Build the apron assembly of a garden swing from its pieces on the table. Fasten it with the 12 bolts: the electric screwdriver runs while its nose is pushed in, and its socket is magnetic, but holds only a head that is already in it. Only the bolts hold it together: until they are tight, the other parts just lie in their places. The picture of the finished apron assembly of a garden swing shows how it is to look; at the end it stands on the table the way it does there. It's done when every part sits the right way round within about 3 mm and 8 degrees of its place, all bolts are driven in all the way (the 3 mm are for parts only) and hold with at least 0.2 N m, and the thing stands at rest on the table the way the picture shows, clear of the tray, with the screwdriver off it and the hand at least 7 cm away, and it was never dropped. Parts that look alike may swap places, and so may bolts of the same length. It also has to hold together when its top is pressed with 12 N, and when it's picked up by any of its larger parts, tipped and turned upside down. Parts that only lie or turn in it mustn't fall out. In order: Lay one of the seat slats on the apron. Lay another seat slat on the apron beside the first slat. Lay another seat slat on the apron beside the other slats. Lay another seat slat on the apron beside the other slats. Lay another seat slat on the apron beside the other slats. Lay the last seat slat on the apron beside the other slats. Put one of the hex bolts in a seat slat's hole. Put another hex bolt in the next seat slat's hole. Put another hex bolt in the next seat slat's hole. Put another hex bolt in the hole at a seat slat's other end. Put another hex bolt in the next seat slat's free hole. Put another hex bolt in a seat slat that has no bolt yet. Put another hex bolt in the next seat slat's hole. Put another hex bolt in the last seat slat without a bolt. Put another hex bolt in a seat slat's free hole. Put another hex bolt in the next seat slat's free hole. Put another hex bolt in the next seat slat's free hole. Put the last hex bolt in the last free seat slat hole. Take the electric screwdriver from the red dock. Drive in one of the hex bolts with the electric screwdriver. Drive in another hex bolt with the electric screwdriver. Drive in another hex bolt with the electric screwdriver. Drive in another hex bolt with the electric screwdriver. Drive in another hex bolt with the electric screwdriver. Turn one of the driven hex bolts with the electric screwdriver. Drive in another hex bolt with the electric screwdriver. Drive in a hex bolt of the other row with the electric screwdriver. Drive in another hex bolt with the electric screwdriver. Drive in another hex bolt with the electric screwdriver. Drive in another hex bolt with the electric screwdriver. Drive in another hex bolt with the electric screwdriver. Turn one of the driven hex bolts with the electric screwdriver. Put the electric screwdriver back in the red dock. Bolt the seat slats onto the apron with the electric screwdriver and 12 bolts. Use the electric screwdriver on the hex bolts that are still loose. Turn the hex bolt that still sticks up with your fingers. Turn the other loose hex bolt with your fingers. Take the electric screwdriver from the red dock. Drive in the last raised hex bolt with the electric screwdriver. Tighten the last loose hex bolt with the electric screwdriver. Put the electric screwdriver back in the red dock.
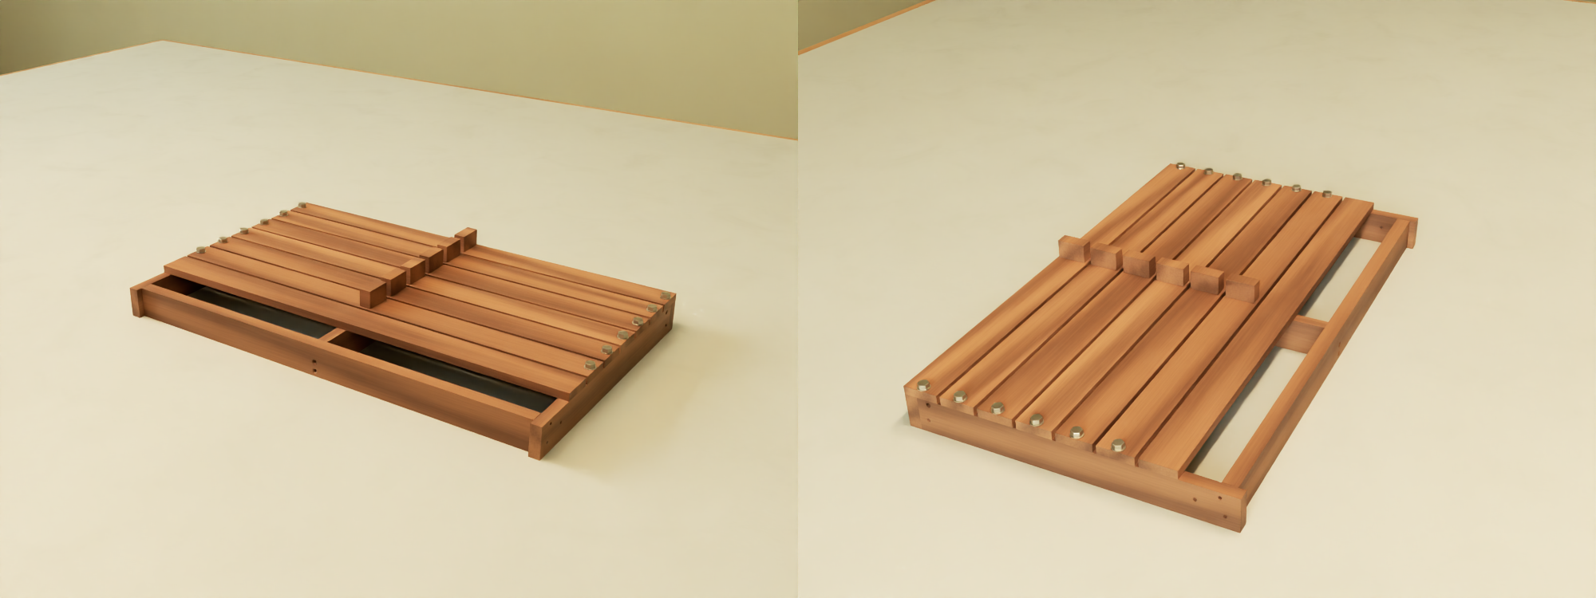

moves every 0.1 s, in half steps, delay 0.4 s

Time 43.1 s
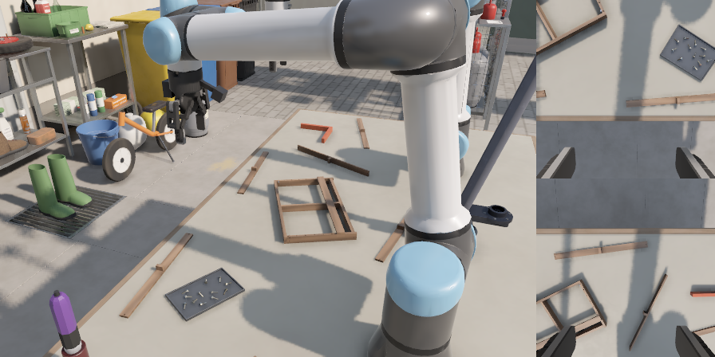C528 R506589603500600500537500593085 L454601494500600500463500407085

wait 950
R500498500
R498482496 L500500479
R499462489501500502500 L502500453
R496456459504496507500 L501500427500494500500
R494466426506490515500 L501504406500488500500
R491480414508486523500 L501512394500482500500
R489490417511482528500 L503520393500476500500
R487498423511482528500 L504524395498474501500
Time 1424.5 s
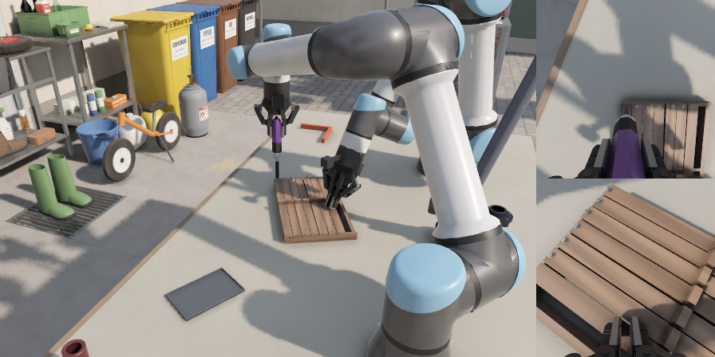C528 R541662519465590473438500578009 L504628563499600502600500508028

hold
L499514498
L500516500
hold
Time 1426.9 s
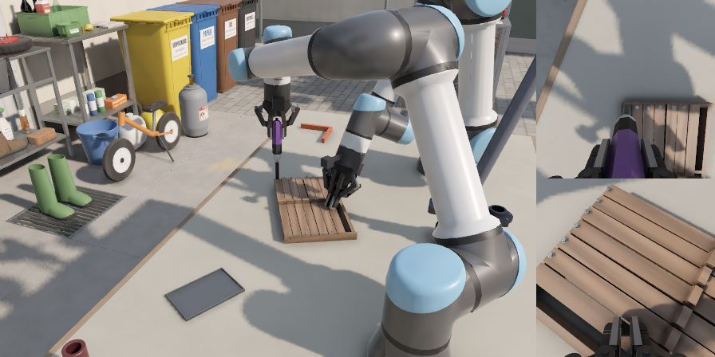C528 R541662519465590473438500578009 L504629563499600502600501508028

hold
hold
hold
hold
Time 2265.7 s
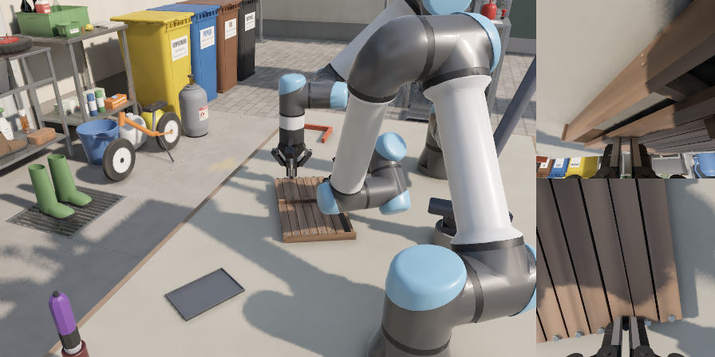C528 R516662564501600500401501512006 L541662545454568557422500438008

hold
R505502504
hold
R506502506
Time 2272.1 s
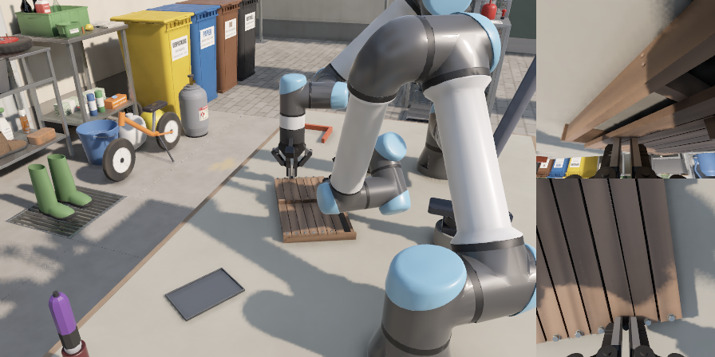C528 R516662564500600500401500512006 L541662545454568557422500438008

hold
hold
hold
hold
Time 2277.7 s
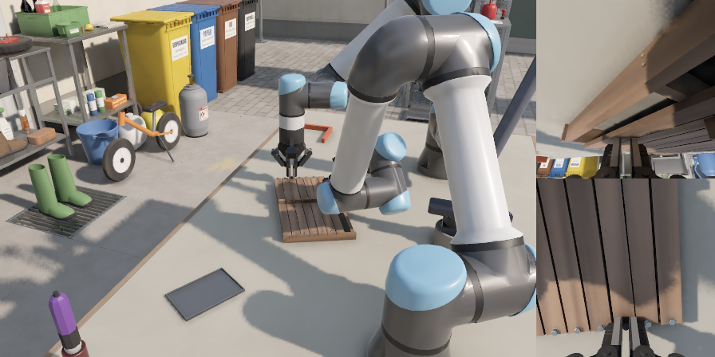C528 R516662564501600500400501498006 L541662545454568557422500438008

hold
hold
hold
hold
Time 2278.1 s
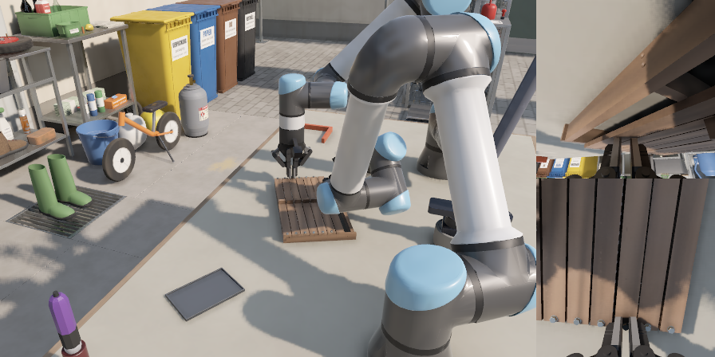C528 R516662564501600500402501482006 L541662545454568557422500438008

hold
hold
hold
hold
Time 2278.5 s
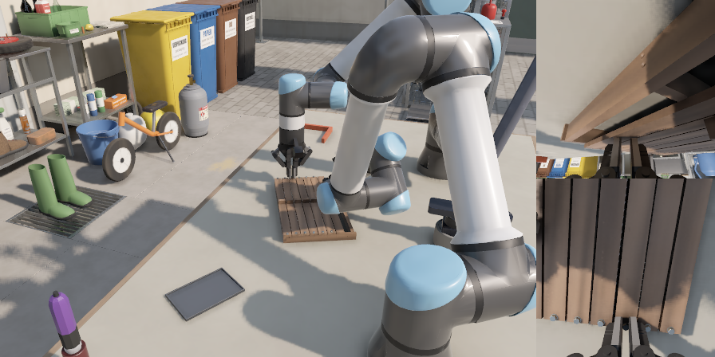C528 R516662564501600500402501481006 L541662545454568557422500438008

hold
hold
hold
hold
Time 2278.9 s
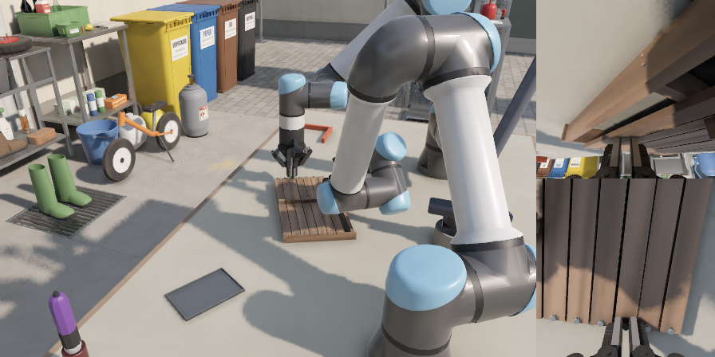C528 R516662564501600500402501481006 L541662545454568557422500438008

hold
hold
hold
hold
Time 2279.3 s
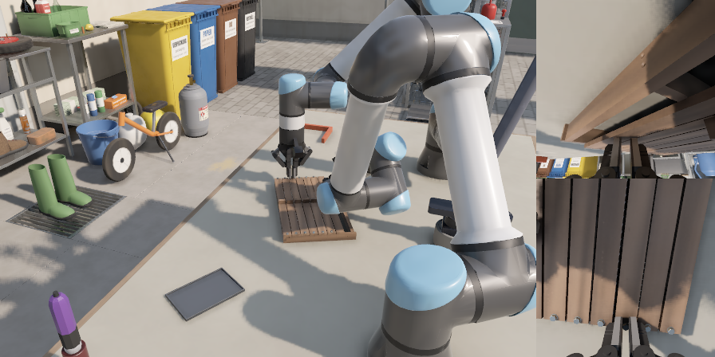C528 R516662564501600500402501481006 L541662545454568557422500438008

hold
hold
hold
hold
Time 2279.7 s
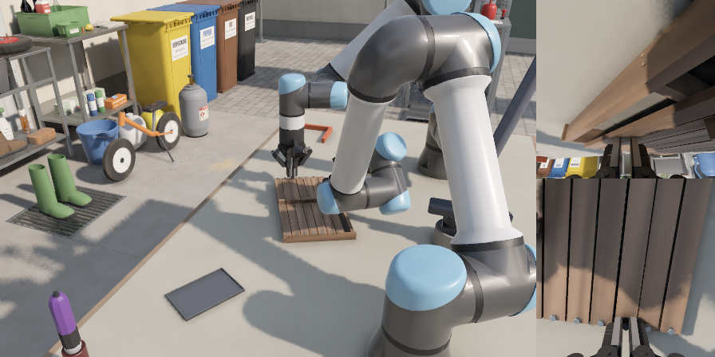C528 R516662564501600500402501481006 L541662545454568557422500438008

hold
hold
hold
hold
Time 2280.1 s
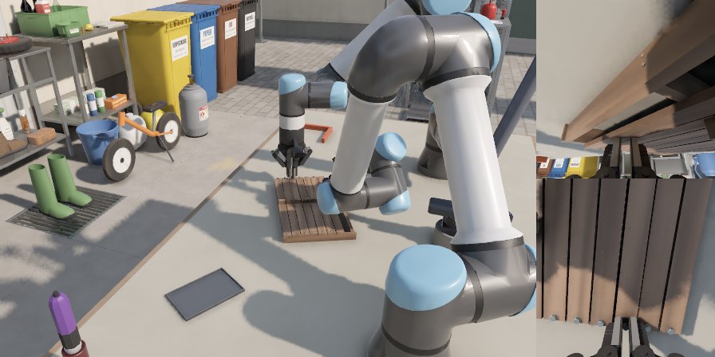C528 R516662564501600500402501481006 L541662545454568557422500438008

hold
hold
hold
hold
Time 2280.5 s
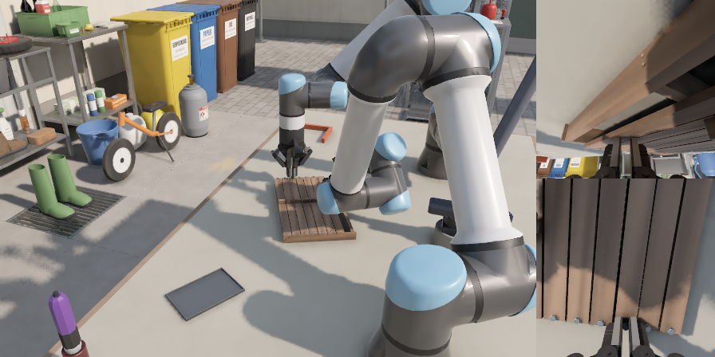C528 R516662564501600500402501481006 L541662545454568557422500438008

hold
hold
hold
hold
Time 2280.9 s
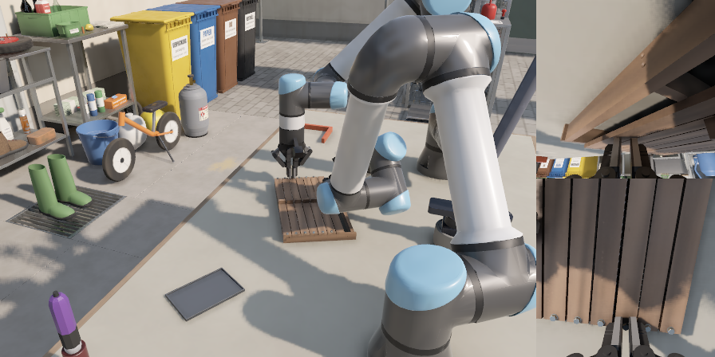C528 R516662564501600500402501481006 L541662545454568557422500438008

hold
hold
hold
hold
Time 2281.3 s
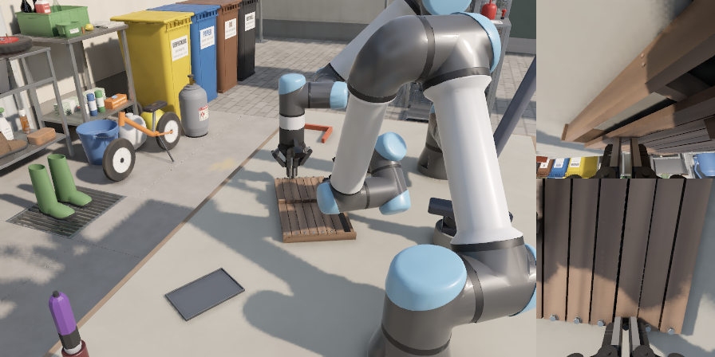C528 R516662564501600500402501481006 L541662545454568557422500438008

hold
hold
hold
hold
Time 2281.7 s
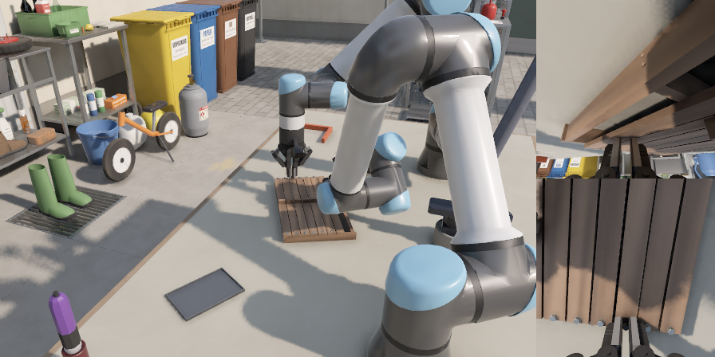C528 R516662564501600500402501481006 L541662545454568557422500438008

hold
hold
hold
hold
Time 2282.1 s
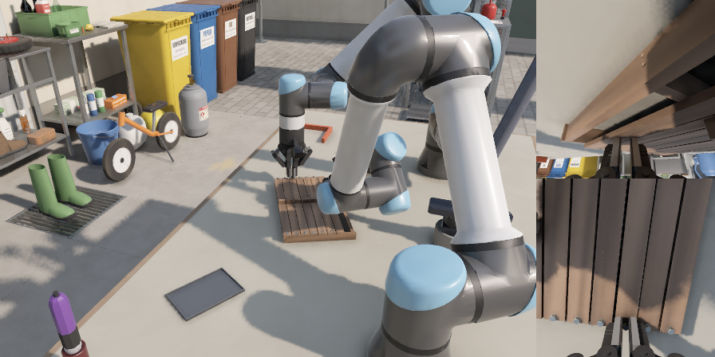C528 R516662564501600500402501481006 L541662545454568557422500438008

hold
hold
hold
hold
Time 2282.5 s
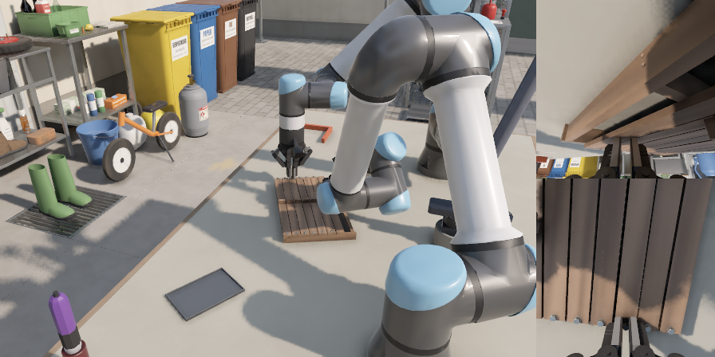C528 R516662564501600500402501481006 L541662545454568557422500438008

hold
hold
hold
hold
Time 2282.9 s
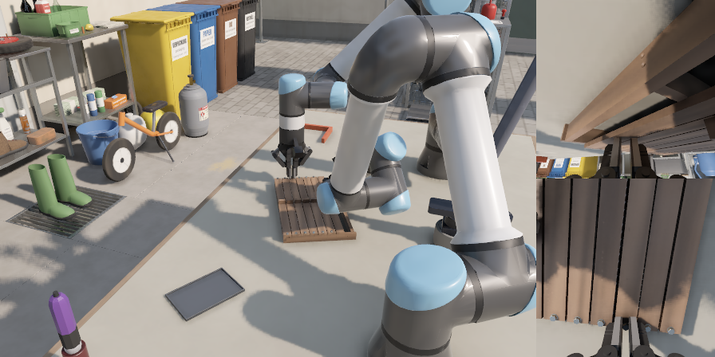C528 R516662564501600500402501481006 L541662545454568557422500438008

hold
hold
hold
hold
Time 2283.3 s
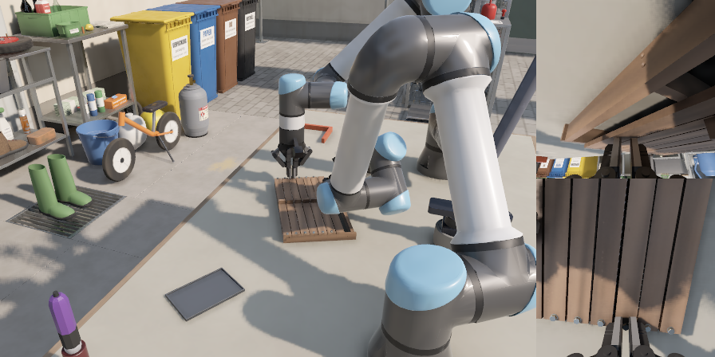C528 R516662564501600500402501481006 L541662545454568557422500438008

hold
hold
hold
hold
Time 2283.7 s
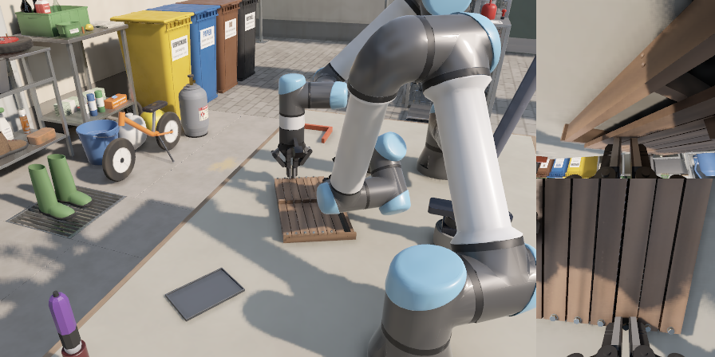C528 R516662564501600500402501481006 L541662545454568557422500438008

hold
hold
hold
hold
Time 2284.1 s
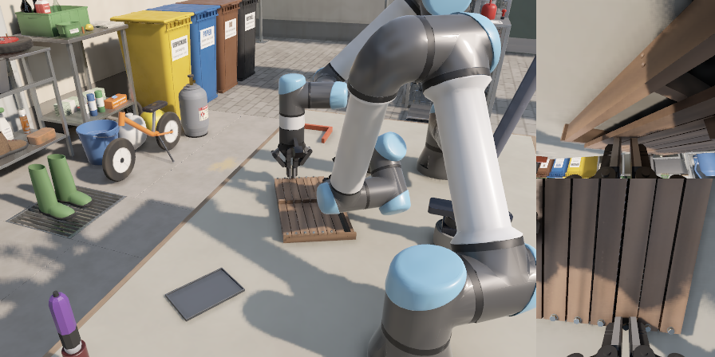C528 R516662564501600500402501481006 L541662545454568557422500438008

hold
hold
hold
hold
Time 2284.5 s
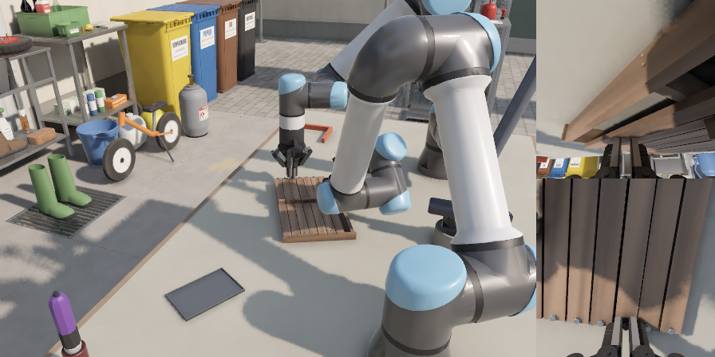C528 R516662564501600500402501481006 L541662545454568557422500438008

hold
hold
hold
R500500500
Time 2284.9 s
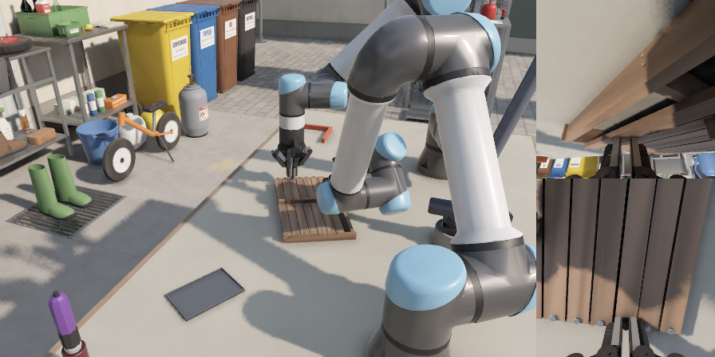C528 R516662564501600500402501481006 L541662545454568557422500438008

hold
R500498500
hold
R500496500
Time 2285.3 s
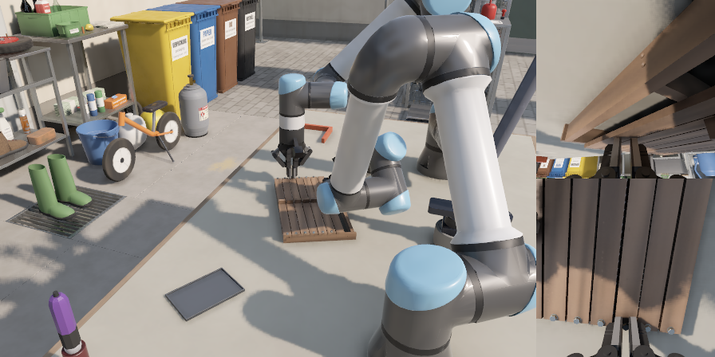C528 R516662564501600500402501481006 L541662545454568557422500438008

hold
hold
R500498500
hold
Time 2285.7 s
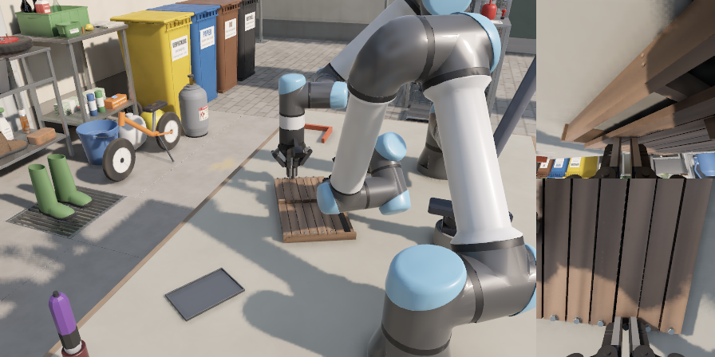C528 R516662564501600500402501481006 L541662545454568557422500438008

hold
hold
hold
hold
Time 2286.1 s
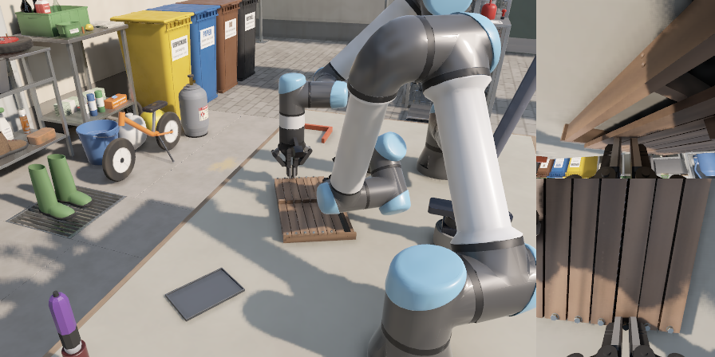C528 R516662564501600500402501481006 L541662545454568557422500438008

hold
hold
hold
hold
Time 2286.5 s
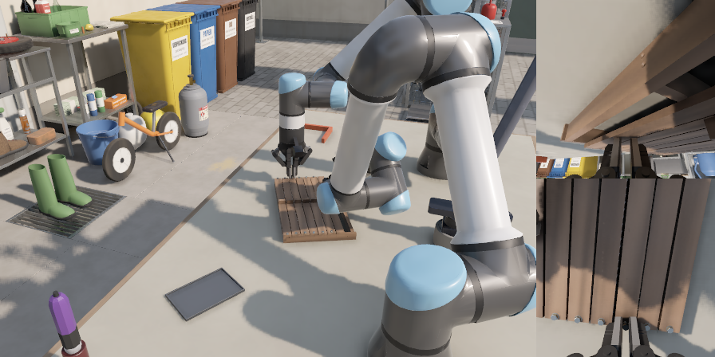C528 R516662564501600500402501481006 L541662545454568557422500438008

hold
hold
hold
hold
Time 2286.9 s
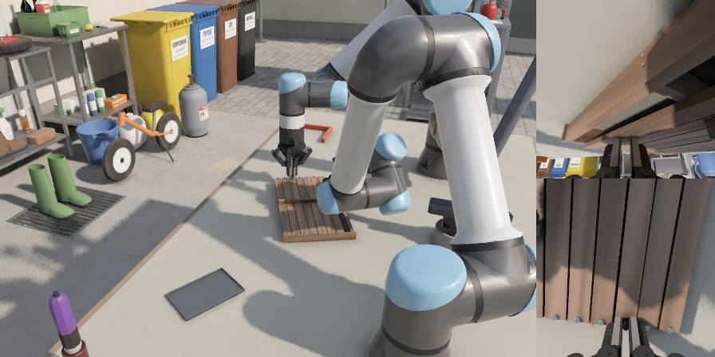C528 R516662564501600500402501481006 L541662545454568557422500438008

hold
hold
hold
hold
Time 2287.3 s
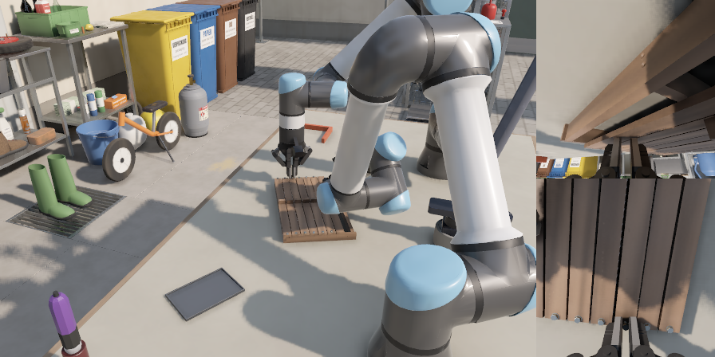C528 R516662564501600500402501481006 L541662545454568557422500438008

hold
hold
hold
hold
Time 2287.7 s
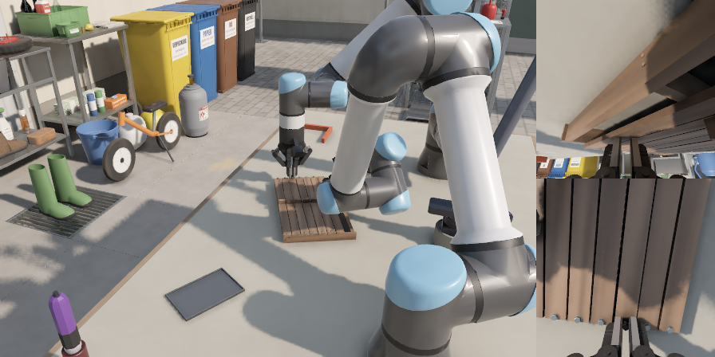C528 R516662564501600500402501481006 L541662545454568557422500438008

hold
hold
hold
hold
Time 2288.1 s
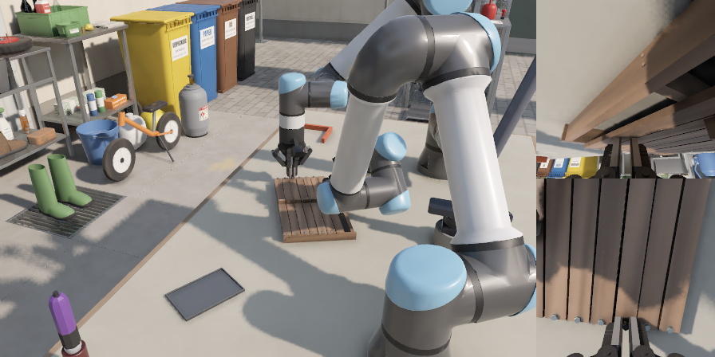C528 R516662564501600500402501481006 L541662545454568557422500438008

hold
hold
hold
hold
